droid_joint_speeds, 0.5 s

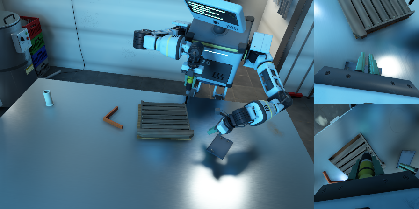R joints 130 26 -87 117 103 -93 91, 396 -67 223, 0 0 -100, 0 100 0, 32. L joints 91 33 -62 82 95 -81 117, 556 117 76, -12 -55 -83, -97 24 -1, 11. Torso joints 378. Base. Camera 1493 109 937, -74 -24 -63, -36 93 7

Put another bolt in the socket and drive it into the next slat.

[0.00, 0.00, 0.00, 0.00, 0.00, 0.00, 0.00, 0.87, 0.32, -0.36, -0.42, -0.52, -0.68, -0.27, -0.02, 0.90, 0.000, 0.000, 0.000, 0.000]
